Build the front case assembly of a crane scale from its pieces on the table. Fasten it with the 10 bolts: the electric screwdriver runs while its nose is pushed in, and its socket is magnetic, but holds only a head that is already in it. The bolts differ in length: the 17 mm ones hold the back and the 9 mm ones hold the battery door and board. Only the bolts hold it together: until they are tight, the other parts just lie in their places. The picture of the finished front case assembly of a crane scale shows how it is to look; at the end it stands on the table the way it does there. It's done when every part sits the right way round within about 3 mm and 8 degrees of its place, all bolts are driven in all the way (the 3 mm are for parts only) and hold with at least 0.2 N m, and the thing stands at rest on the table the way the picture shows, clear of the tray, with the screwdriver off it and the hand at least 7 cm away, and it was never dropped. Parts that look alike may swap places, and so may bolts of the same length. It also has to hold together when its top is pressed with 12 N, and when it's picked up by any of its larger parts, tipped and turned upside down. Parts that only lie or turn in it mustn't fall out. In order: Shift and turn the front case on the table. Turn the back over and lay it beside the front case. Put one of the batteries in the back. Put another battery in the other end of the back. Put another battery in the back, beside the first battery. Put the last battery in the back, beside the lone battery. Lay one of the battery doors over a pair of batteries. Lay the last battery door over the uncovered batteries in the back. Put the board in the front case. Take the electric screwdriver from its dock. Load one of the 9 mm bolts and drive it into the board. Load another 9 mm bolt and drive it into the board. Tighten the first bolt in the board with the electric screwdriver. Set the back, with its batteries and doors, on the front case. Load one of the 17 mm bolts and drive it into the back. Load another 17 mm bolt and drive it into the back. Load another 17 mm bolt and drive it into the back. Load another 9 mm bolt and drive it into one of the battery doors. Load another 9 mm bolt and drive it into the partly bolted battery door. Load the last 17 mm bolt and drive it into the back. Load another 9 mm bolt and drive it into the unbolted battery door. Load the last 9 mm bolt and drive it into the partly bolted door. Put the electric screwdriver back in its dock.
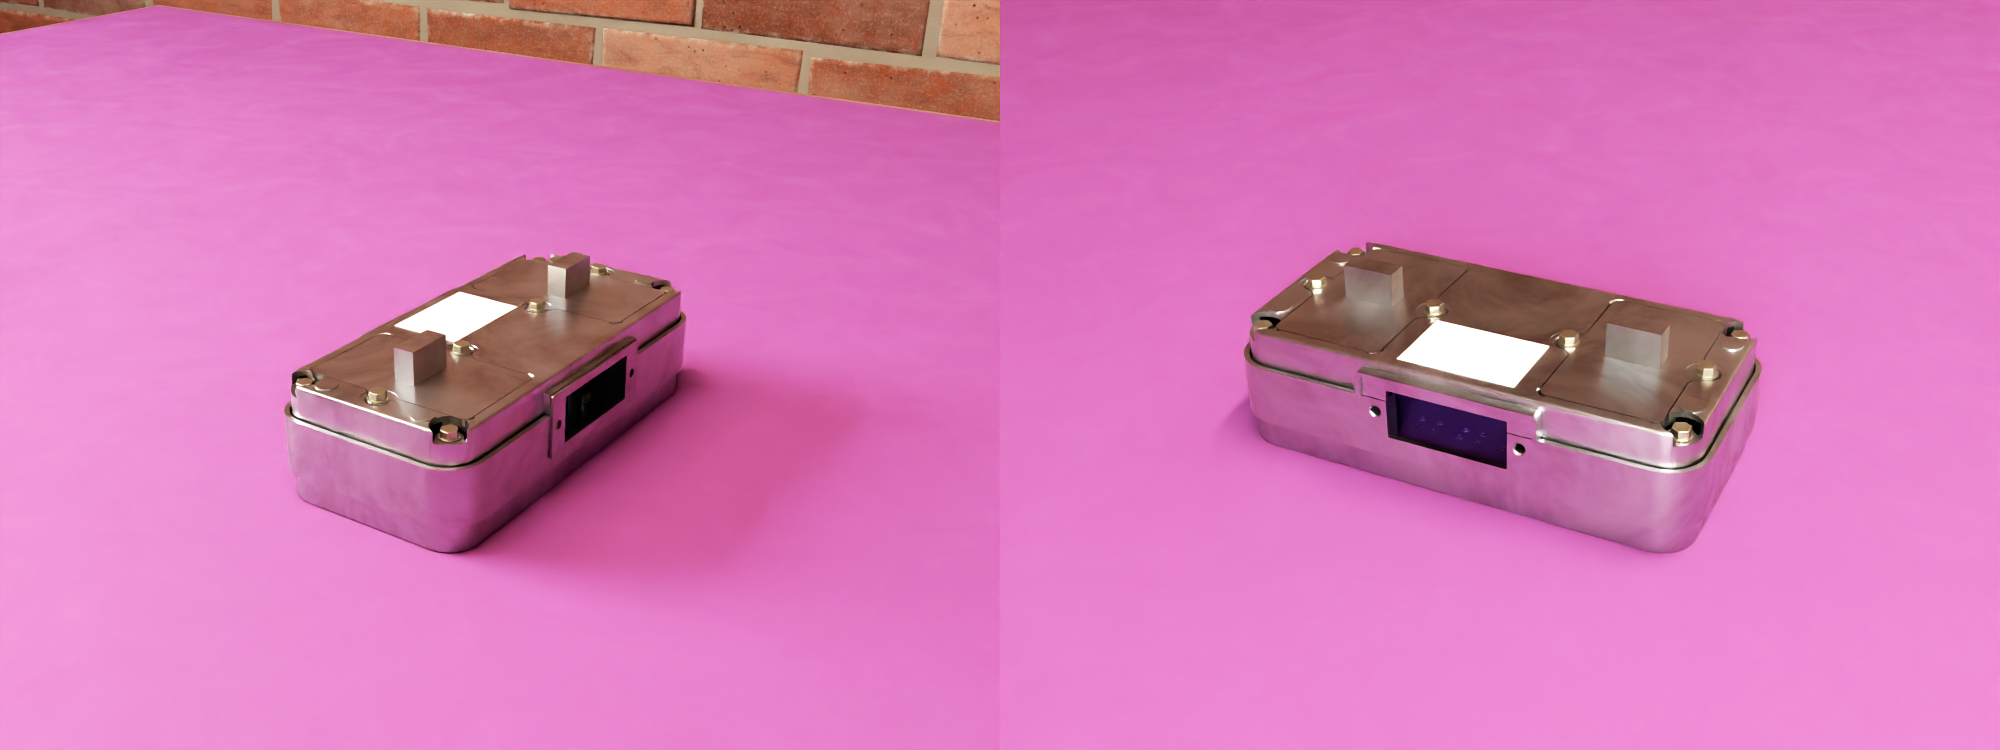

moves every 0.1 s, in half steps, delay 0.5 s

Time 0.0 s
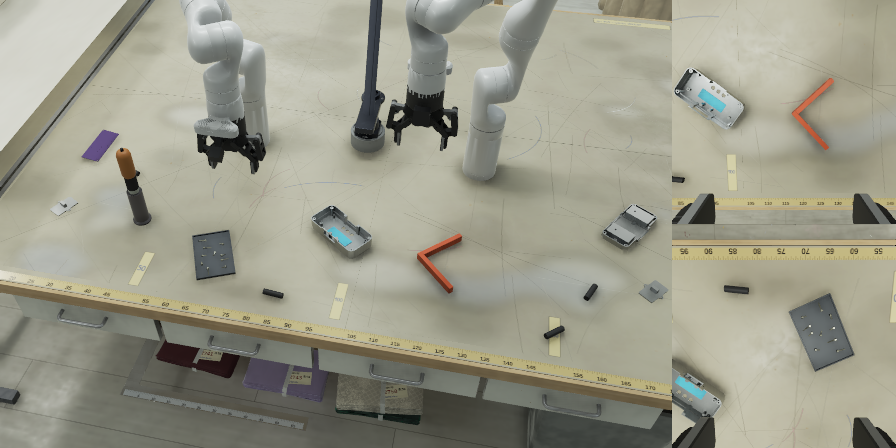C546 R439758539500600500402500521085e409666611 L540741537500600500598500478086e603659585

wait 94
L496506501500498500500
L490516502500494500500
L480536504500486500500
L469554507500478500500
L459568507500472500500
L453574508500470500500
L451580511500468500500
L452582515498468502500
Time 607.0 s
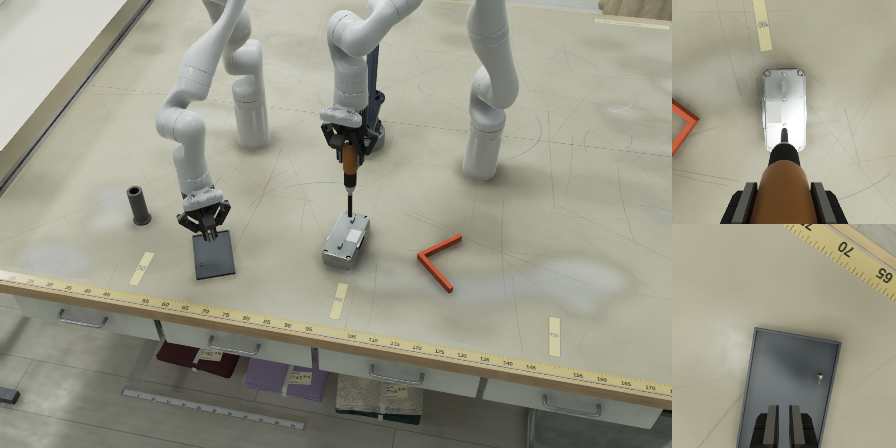C546 R417808534505600496406503467007e438674591 L504763552500600498407501537036e567661595

hold
hold
R502500500
hold
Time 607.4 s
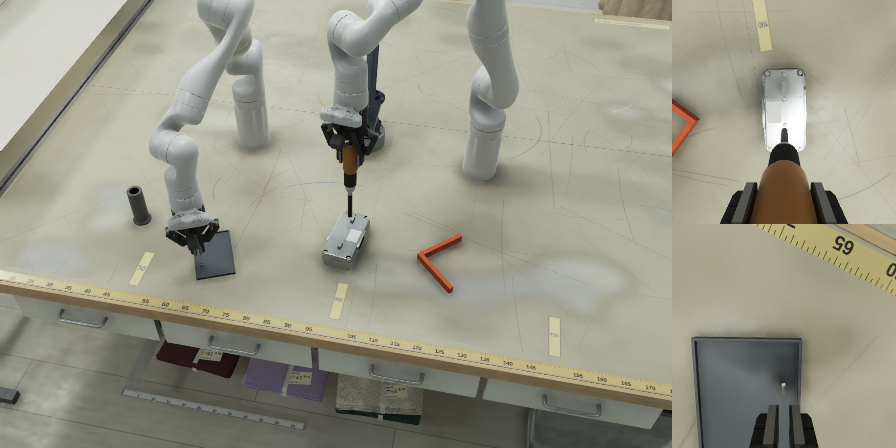C546 R411818532501600501403501478007e439683580 L504763552500600498407501537036e567661595

hold
hold
hold
hold
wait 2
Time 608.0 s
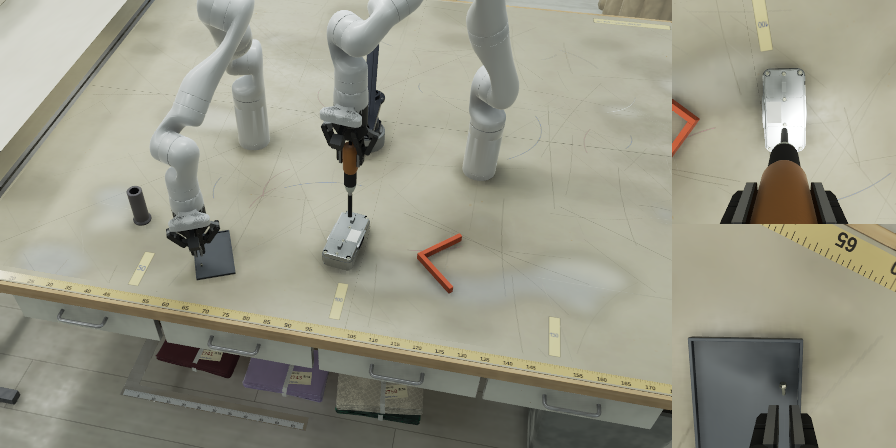C546 R411818532501600500403501478007e439683580 L504763552500600498407501537036e567661595

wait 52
R500502498500500500493
R499508496500498500500
R499516494500496500500
R496522493500494500500
R496524491500494500500
R497522495500496500500
R499516496
R500512498
R502510500
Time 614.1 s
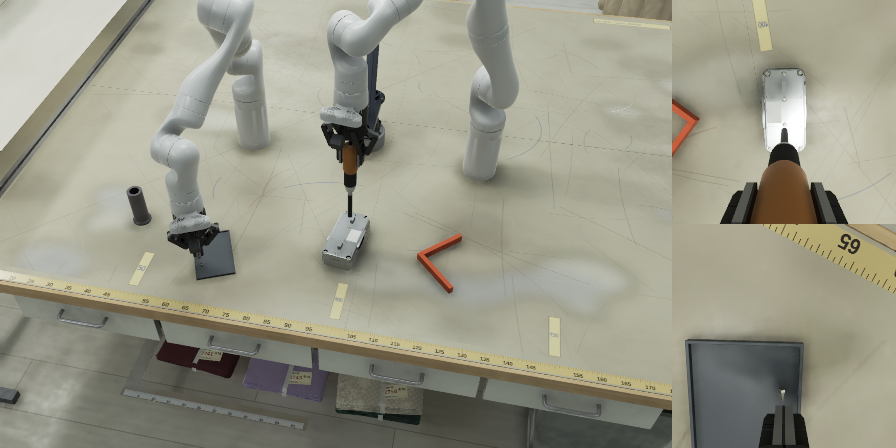C546 R411819531500600500403501476000e438684579 L504763552500600498407501537036e567661595

R504506499
R506502501
R508500500
R509502502
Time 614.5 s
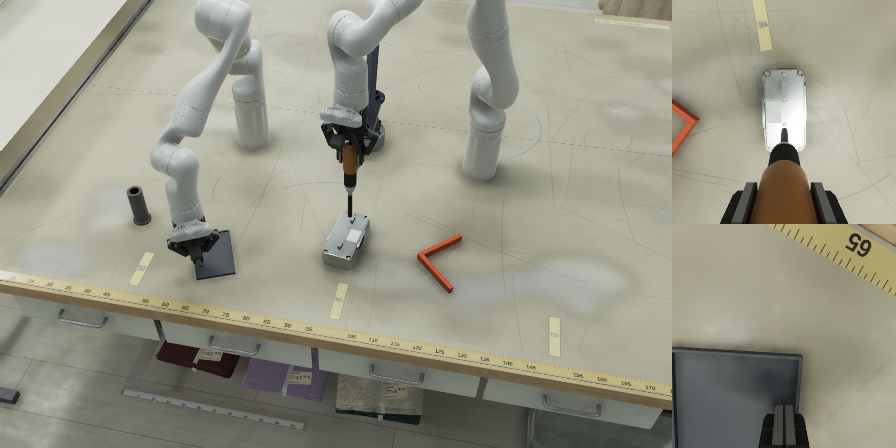C546 R410824530501600501404501473000e437687576 L504763552500600498407501537036e567661595

R511502504
R511502504
R511502504
R509500502
